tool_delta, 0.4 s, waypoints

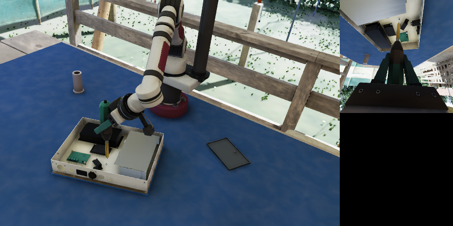R -146 597 731, -55 76 35, -53 0 -85, 34. Camera 768, 6 58 81, 100 -9 0

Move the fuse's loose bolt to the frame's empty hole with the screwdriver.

R496497492499500499466
